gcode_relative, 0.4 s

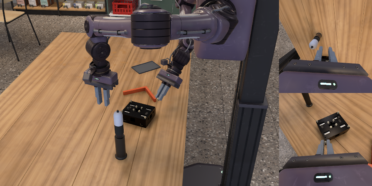R 279 -41 86, 42 54 -73, 79 -61 0, 8. L 448 268 253, 0 0 -100, 96 -28 0, 20. Base. Camera 144 1197 896, 15 -83 -53, -99 -17 -3

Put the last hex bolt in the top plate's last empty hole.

T1 G91 G1 X16.4 Y21.1 Z-10.2 A0.0 B0.0 C0.0 S0.2
